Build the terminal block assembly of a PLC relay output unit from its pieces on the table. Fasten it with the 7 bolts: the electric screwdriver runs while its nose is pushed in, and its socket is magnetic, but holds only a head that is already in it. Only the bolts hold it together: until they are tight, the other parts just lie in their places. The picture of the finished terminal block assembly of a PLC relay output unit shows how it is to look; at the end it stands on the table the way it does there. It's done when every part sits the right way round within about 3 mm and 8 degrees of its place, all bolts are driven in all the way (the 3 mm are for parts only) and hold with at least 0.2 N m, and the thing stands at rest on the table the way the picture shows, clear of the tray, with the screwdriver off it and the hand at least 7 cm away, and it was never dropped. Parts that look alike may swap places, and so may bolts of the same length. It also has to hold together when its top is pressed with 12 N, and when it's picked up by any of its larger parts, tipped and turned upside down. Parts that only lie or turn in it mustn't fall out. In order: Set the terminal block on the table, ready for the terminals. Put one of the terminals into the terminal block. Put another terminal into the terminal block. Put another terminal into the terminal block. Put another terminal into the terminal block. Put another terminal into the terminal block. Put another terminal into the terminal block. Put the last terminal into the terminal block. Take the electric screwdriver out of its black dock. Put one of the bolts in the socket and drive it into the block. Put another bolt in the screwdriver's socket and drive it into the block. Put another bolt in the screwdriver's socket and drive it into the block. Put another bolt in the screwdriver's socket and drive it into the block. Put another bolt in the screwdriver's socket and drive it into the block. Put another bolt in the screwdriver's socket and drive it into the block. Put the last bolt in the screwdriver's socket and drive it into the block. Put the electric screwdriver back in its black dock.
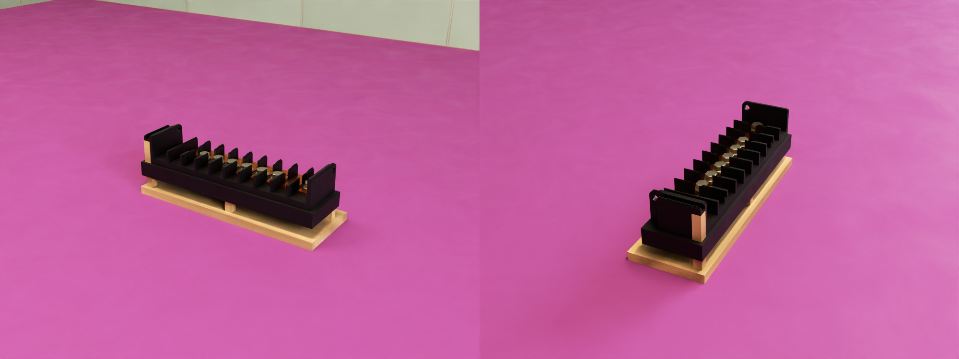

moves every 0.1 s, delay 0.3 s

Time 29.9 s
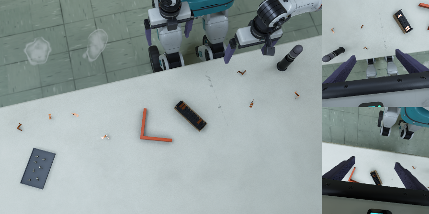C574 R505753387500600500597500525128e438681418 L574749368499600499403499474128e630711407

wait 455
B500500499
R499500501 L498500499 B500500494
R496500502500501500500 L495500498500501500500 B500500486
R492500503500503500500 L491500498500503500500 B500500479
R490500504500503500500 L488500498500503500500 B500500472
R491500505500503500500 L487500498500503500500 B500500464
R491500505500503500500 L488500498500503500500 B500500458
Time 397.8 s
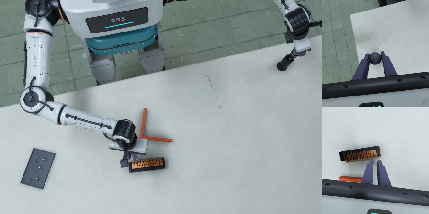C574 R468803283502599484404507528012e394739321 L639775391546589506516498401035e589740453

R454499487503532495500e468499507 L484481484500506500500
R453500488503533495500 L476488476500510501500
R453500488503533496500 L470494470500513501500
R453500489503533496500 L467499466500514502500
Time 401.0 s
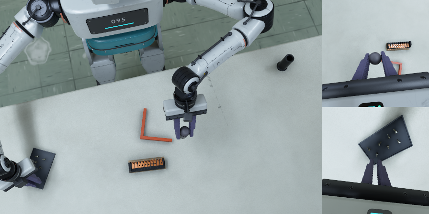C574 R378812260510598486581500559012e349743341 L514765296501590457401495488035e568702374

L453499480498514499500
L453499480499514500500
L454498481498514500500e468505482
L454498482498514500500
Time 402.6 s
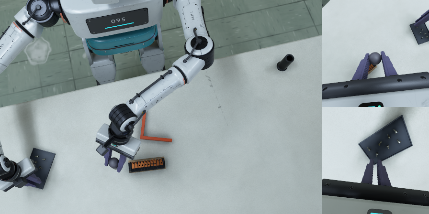C574 R378812260510598486581500559012e349743341 L461766272479588459410498543035e528709351

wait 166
R500501500
R500502501
R500505501
R500507502500501500500
R500508502500502500500
R499508502
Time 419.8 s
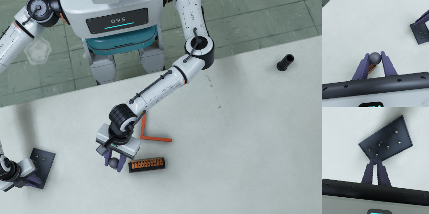C574 R378813260510598486581500559012e349744341 L461766272479588459410498543035e528709351

R500508501500501500500
R500506501
R500504501
R500504500
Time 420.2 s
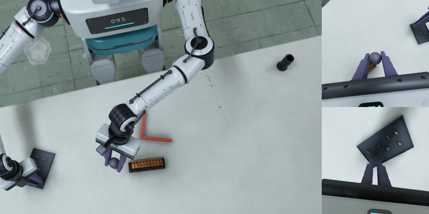C574 R378816261510598486582500557012e348745342 L461766272479588459410498543035e528709351

R500504499
hold
R500501500
hold
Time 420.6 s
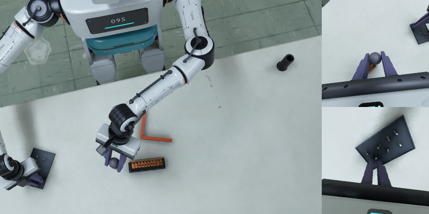C574 R378818261510598486582500557012e349746342 L461766272479588459410498543035e528709351

hold
hold
R500500501
hold
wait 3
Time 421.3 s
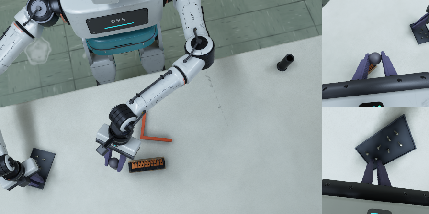C574 R378819261510598486582500557012e349746342 L461766272479588459410498543035e528709351

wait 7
R500500500500500500488
hold
hold
hold
hold
hold
hold
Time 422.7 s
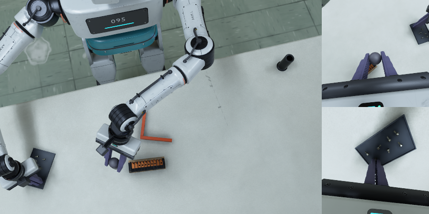C574 R378819261510598486582500557003e349746342 L461766272479588459410498543035e528709351

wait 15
R501496500
R502491500500501499500
R506487501501504497500
R512485502503508495500e501493498
R521488503505513491500
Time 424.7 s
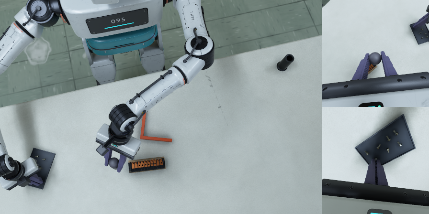C574 R378817261510598485583500556003e348745342 L461766272479588459410498543035e528709351

R530492505508518487500
R535496507510522485500
R538497508512524484500
R539498508514524484500
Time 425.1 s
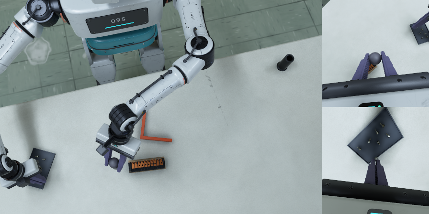C574 R389812263523597491592481534003e350744341 L461766272479588459410498543035e528709351

R538498507515524485500
R537499506516523485500
R537499505517523485500e508507496
R537498506518523486500
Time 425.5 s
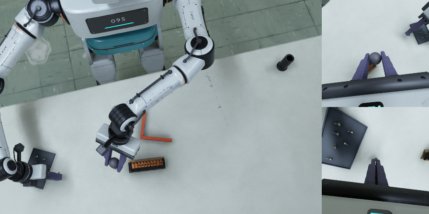C574 R404811267541591498591459497003e353748339 L461766272479588459410498543035e528709351

R537497507520522487500
R536497507521521487500
R535497506522520488500
R534496506523520488500
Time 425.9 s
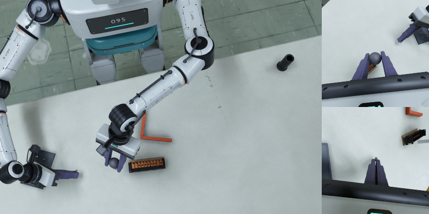C574 R421810269560580505572449454003e357751337 L461766272479588459410498543035e528709351

R534495506523519488500
R534495505524518489500
R534495504525517489500
R533496504524515490500
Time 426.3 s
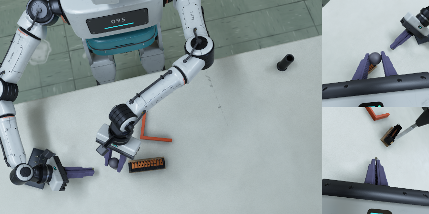C574 R438808273577562510540464416003e362757336 L461766272479588459410498543035e528709351

R531497504522513491500e511508499
R528499504517510494500
R525502503511506496500
R519503503505503498500
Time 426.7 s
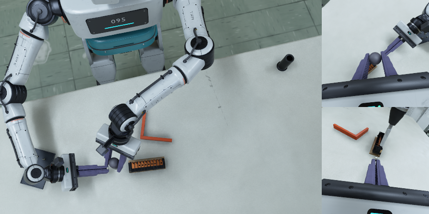C574 R451807274587548512519490402003e368762335 L461766272479588459410498543035e528709351

R512502502
R505501501500500500500
R502501501
hold
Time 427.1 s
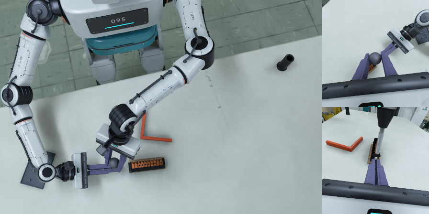C574 R460808275589543512513500401003e371764335 L461766272479588459410498543035e528709351

hold
R500499500
hold
hold
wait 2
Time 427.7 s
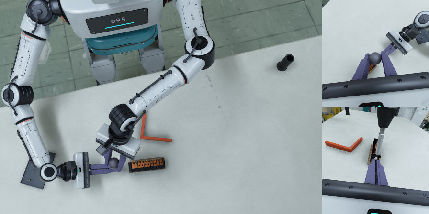C574 R460808276589544512513500401003e371764335 L461766272479588459410498543035e528709351

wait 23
L501500501
L501502501500501501500
L502504500501500501500
L503506500501500501500
L502505500501500501500
L502503500
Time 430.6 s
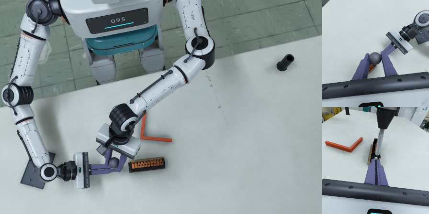C574 R460808276589544512513500401003e371764335 L462768272478589459410497543035e529710351

L501501500
L500502500
hold
L500501500
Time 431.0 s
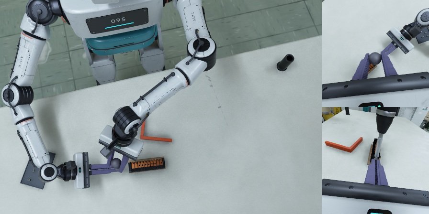C574 R460808276589544512513500401003e371764335 L463770272477589460410496543035e530711351

hold
L499500501
L500501501
hold
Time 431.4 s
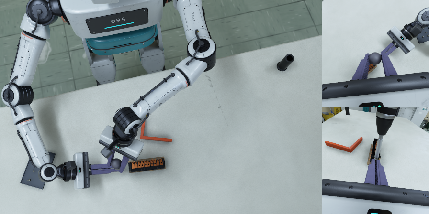C574 R460808276589544512513500401003e371764335 L463770272477589460410496543035e530712351

L501501501
L500501501
hold
L499502500
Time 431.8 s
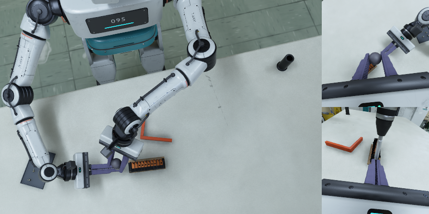C574 R460808276589544512513500401003e371764335 L463771272477589460410496543035e530712351

hold
L500502499
L501503500500500501500
hold
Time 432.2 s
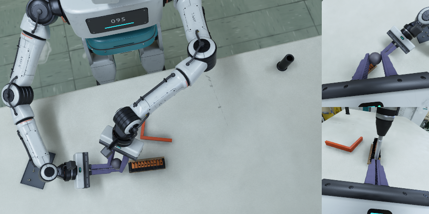C574 R460808276589544512513500401003e371764335 L462771272477589460410496543035e530712351

L501504501
L500504501
L499504501
L499504500
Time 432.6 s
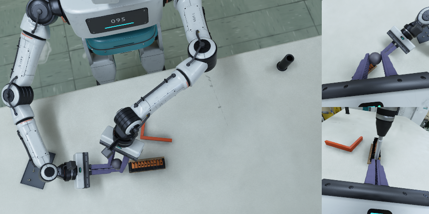C574 R460808276589544512513500401003e371764335 L463772272476588460410495543035e531713351

hold
L500503500
hold
hold
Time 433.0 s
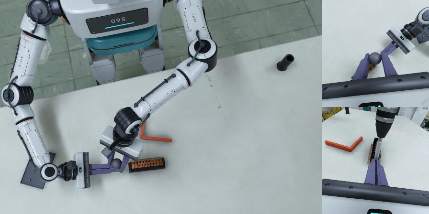C574 R460808276589544512513500401003e371764335 L462772272476588460410495543035e531713351

L501502501
L500500501
L500499500
L500499500
L500499500
